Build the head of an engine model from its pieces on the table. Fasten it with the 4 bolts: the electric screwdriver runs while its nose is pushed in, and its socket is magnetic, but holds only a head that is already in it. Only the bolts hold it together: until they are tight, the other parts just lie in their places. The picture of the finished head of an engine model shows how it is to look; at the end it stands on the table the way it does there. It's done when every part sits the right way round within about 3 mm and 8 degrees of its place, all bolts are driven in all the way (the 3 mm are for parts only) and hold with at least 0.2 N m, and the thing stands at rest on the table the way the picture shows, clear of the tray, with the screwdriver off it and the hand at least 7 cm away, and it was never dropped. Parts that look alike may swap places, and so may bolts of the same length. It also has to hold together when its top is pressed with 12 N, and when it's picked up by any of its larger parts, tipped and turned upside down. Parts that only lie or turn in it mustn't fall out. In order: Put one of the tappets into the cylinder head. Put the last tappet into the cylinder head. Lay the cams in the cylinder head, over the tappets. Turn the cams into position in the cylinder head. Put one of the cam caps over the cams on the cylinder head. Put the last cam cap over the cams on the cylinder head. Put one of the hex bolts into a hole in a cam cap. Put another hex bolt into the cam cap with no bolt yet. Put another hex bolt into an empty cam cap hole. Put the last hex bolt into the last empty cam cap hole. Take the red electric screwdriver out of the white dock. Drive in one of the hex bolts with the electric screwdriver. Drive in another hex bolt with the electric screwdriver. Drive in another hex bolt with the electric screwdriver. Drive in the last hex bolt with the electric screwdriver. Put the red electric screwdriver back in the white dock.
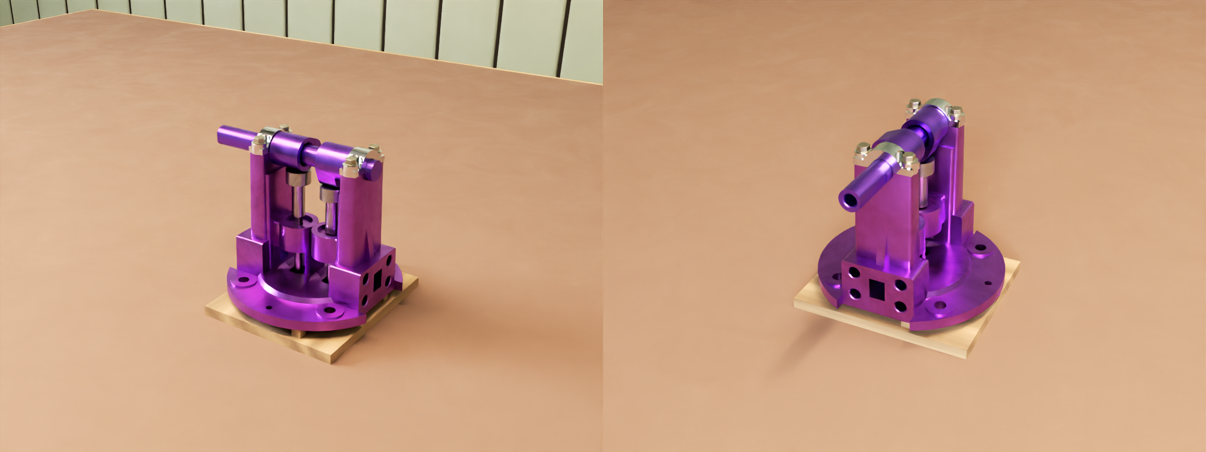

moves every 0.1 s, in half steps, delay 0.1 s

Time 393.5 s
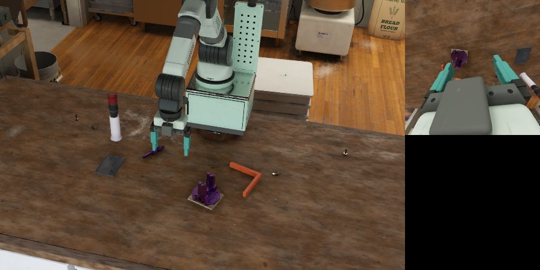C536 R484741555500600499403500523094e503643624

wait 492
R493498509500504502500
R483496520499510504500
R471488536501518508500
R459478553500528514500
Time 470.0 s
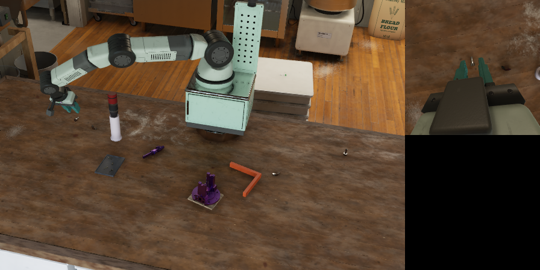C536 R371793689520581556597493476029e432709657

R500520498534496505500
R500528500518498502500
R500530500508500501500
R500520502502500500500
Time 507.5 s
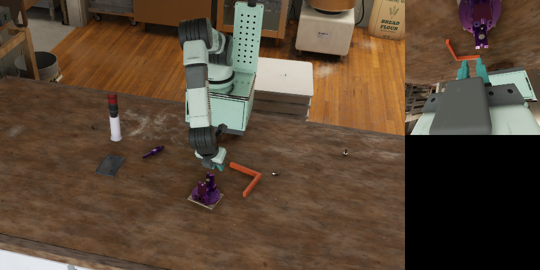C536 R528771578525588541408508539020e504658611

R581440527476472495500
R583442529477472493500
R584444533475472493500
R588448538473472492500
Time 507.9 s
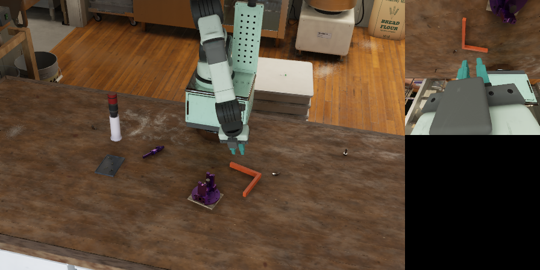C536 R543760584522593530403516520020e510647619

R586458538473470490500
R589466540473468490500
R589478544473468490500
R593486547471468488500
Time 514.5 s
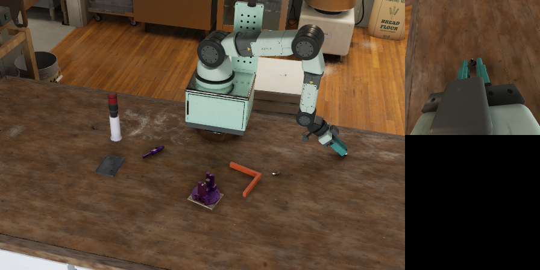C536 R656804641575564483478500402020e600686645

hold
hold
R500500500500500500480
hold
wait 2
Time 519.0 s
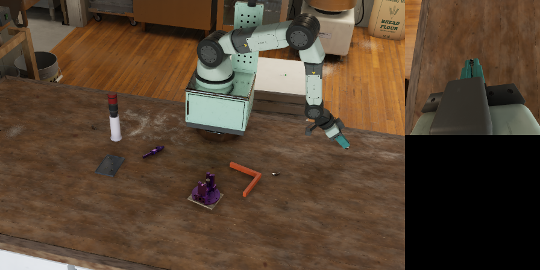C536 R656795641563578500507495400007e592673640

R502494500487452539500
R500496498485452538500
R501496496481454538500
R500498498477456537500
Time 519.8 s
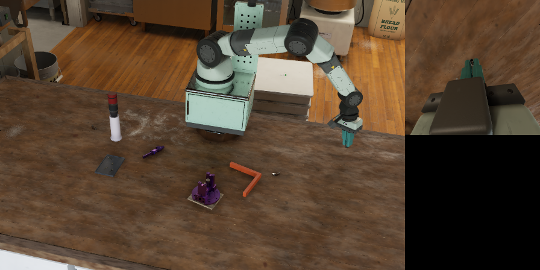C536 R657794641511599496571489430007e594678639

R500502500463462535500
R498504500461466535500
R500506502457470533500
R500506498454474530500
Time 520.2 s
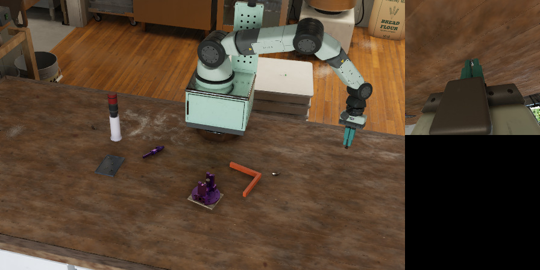C536 R657795640492596473587493451007e601682650

R502508500452476530500
R502508500452480528500
R500514500456482524500
R498526500463484519500
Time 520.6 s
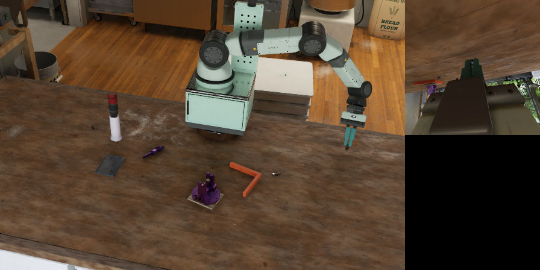C536 R657797640481575437595499469007e610696671

R498532498474490513500
R500534498485496506500
R502528500
R500518500
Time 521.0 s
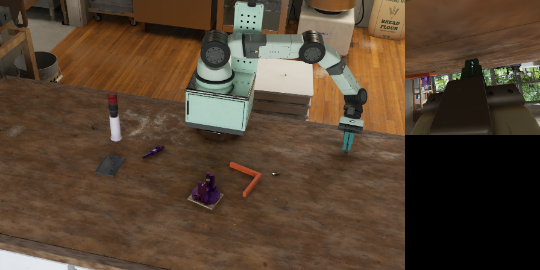C536 R657804640479565427596501474007e612707677

hold
hold
R500500500
hold
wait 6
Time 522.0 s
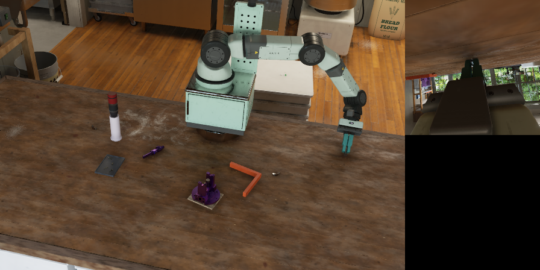C536 R657804640479565427596501474007e612708677

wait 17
R500502500
R500504500
R500504500
R500504500
hold
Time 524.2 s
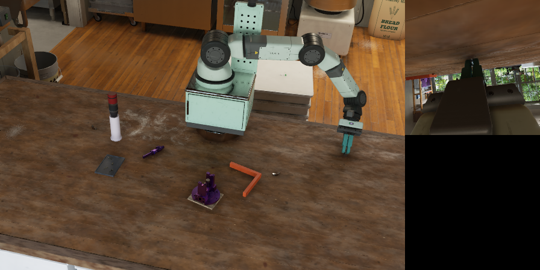C536 R657805640479565427596501474007e612709677

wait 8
R500502500500498500514
R500502500500498500513
hold
hold
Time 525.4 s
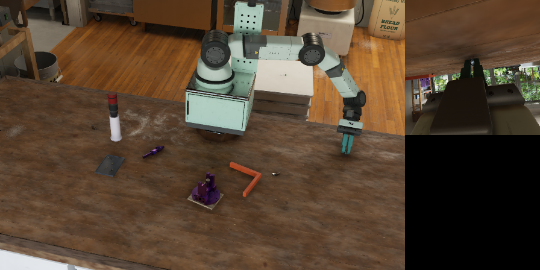C536 R657805640480565427597501474019e612708678

hold
hold
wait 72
R500498498502502500500
R500486500502506498500
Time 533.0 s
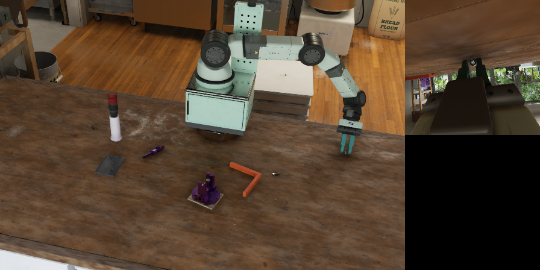C536 R657805640479566427597501474020e612708677

R500478500503514494500
R500478500506528487500
R498484498509542481500
R498488498511552479500
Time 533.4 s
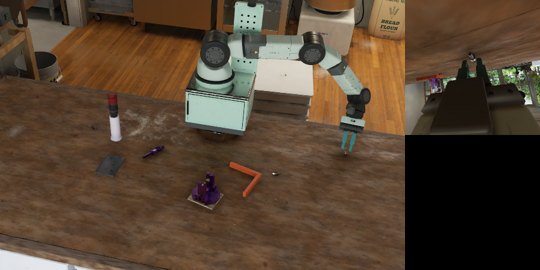C536 R657801640472570435590494456020e612706674

R498492498511558479500
R501492496509558479500
R502492498509560479505
R500492498509560481500
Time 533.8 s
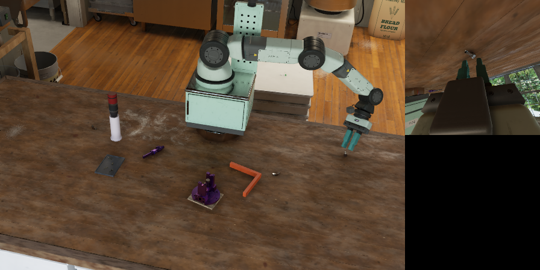C536 R657799640460580455562487422020e611709667

R498496498506562483503
R500496500506560485500
R500494498506562485500
R500494498506560487500
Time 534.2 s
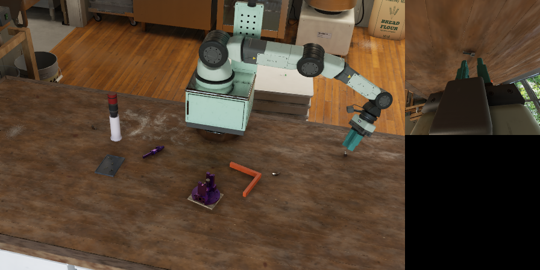C536 R657798639455587479519486403023e610713660

R500492498506560489500
R500492500506562489500
R500492500508562489500
R498494498507562491505
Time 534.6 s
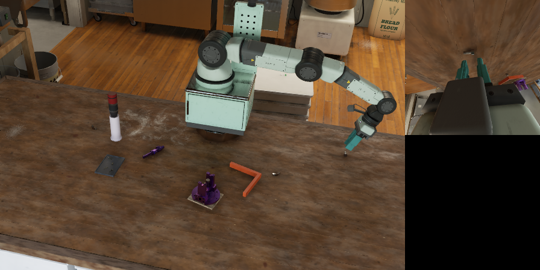C536 R657796639459591503473491404023e608712652

R497494496507564493500
R500494498509562495500
R500492498510562497500
R500494500510562497500
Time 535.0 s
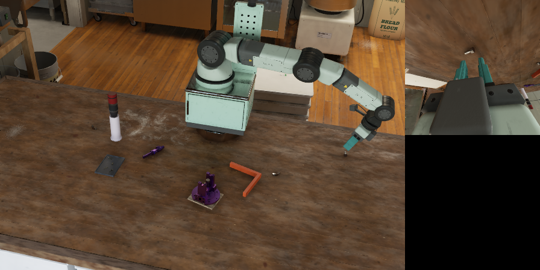C536 R657795639469591526433497426028e604708643

R500494498510564499500
R500494498512562500500
R498496500512562502503
R498494498514562502500
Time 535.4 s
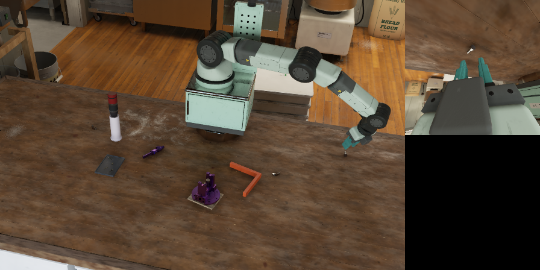C536 R657794638485589544406502465028e598701633

R498496498514560502500
R498496498514558502495
R500502502512552502500
R500512500510546501500
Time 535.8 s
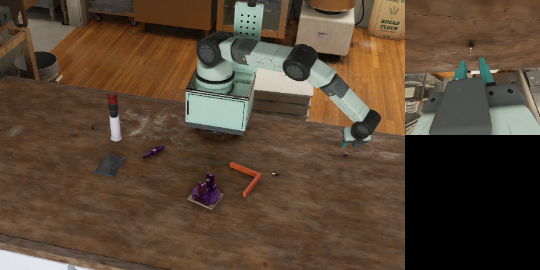C536 R657793638505584555400501507026e591696626

R502522500508534501500
R500530500504520501500
R500530502502508500500
R500520498
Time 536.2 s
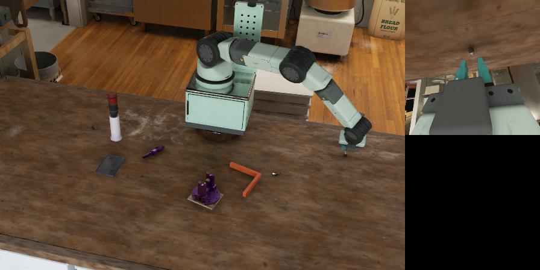C536 R657799638514582556403500524026e589698623

hold
hold
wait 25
R500506502
R500516502
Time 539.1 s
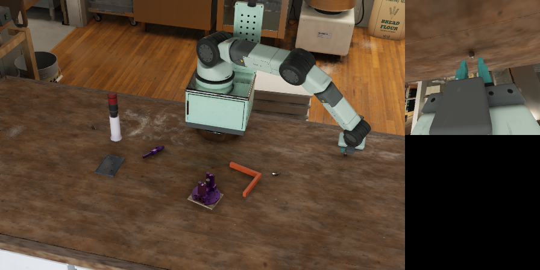C536 R657800638514582556403500524026e589699623

R500522502
R499524504
R499520504
R500512502
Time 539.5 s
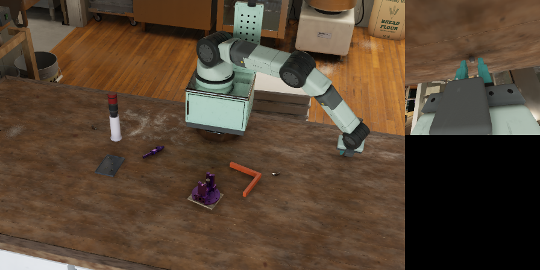C536 R657804639514582556403500524026e590702623

R500506500
hold
hold
hold
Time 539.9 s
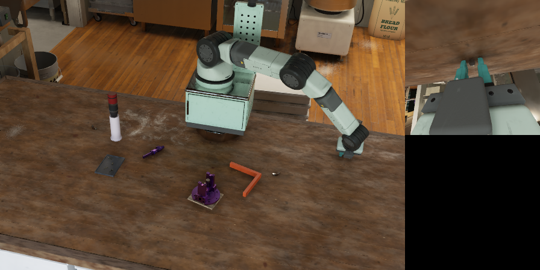C536 R657806639514582556403500524026e590703623

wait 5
R500500500500500500474
hold
hold
hold
hold
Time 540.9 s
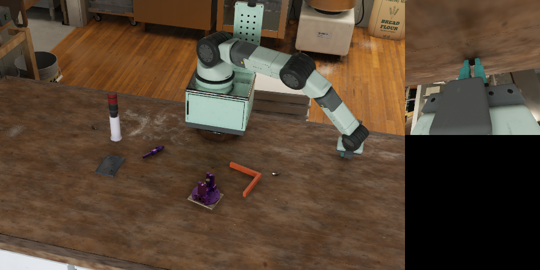C536 R657806639514582556403500524013e590703623

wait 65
R498488500
R496474501
R488458496496502497500
R477446491494504497500
R454446480489506494500
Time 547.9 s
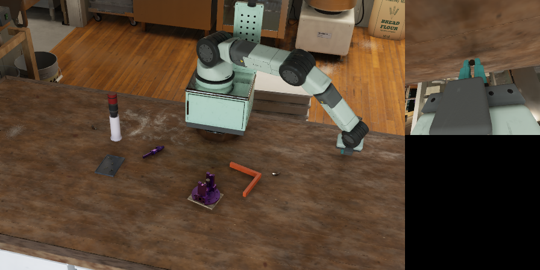C536 R656801639515582555403501525013e589697622

R429448470483508490500
R414450462482512487500
R415448460481512489500
R413448458479512489500
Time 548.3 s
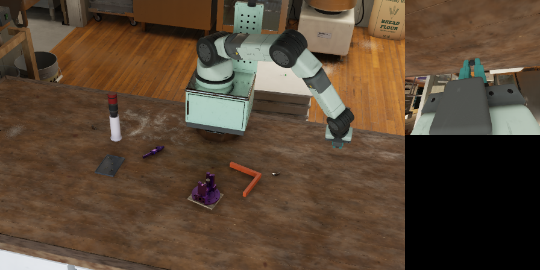C536 R640788632526587543406512532013e572672617

R411450456479512489500
R411456456479512491500
R413462454479512493500
R413466454476512497500
